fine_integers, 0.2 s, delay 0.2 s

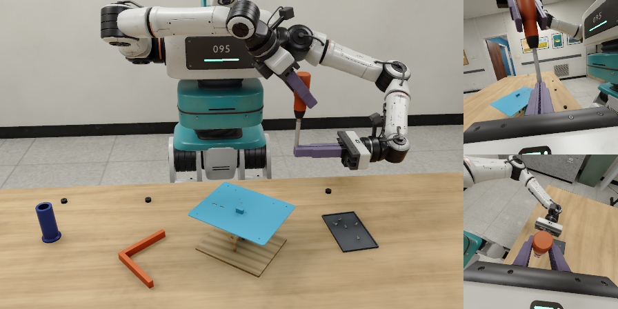R 408 190 1108, -18 62 -77, 97 26 -1, 37. L 409 183 963, 0 -100 2, -100 0 0, 2. Base. Camera 1356 -65 1503, -87 7 -50, 8 100 0
40771,18979,110816,-15412,-20008,-5481,3710,40930,18331,96320,11995,-11967,12190,195,0,0,0

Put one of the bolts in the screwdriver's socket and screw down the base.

40848,19024,110864,-15393,-20064,-5637,2778,40856,18292,96340,11964,-11968,12190,996,1,0,-1
